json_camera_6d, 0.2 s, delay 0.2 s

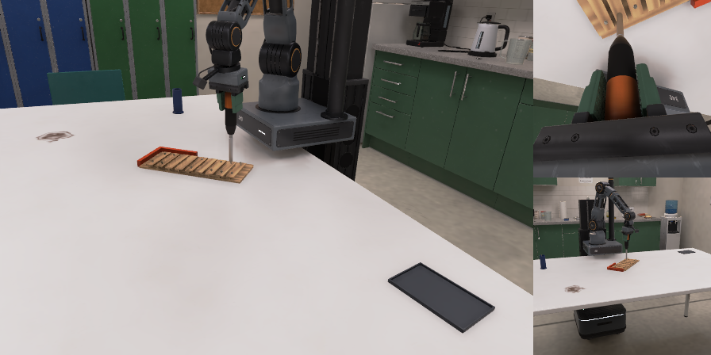R -100 -200 1116, 4 85 53, -87 -23 43, 33. Base. Camera 469, 3 -91 -41
{"arm": {"position": [-0.100, -0.200, 1.116], "rotation": [-0.490, 0.476, -0.731, -0.871, -0.228, 0.435], "gripper": 0.033}, "base": [0.000, 0.000, 0.000]}

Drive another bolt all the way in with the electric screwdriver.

{"arm": {"position": [-0.100, -0.196, 1.118], "rotation": [-0.490, 0.474, -0.732, -0.871, -0.229, 0.435], "gripper": 0.000}, "base": [0.000, 0.000, 0.000]}
